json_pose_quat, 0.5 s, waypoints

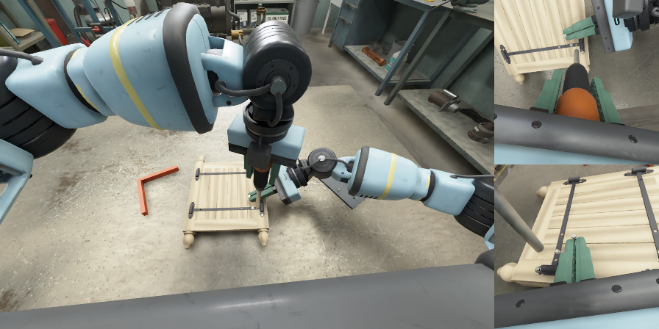R 441 -45 805, -16 88 -44, 98 17 0, 2. L 404 -53 970, 0 0 -100, -41 -91 0, 37. Base. Head -5 52. Camera 201 -7 1265, 61 -5 -79, -9 -100 0
{"right": {"position": [0.441, -0.045, 0.805], "rotation": [0.406, -0.547, -0.649, -0.339], "gripper": 0.002}, "left": {"position": [0.404, -0.053, 0.970], "rotation": [0.002, -0.978, 0.210, 0.002], "gripper": 0.037}, "base": [0.000, 0.000, 0.000], "head": [-0.087, 0.906]}

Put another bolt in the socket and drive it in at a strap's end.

{"right": {"position": [0.442, -0.046, 0.802], "rotation": [0.404, -0.548, -0.650, -0.337], "gripper": 0.000}, "left": {"position": [0.434, -0.031, 0.980], "gripper": 0.000}}
